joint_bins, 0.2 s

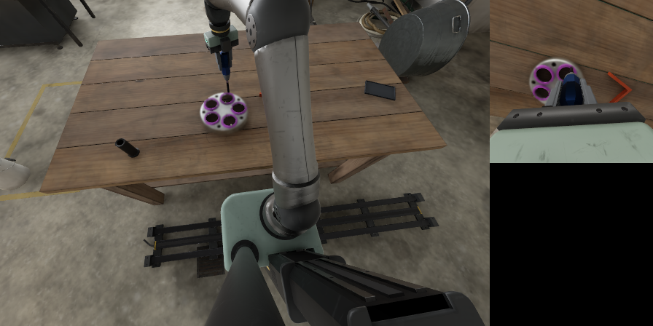R joints -11 36 5 72 -3 73 -5, 632 139 183, 0 -1 -100, 34 -94 1, 33. Torso joints 403. Base. Camera -9 142 631, 40 -5 -91, -13 -99 0

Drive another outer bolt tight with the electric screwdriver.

128 128 128 128 128 128 128 54 128 128 128 128
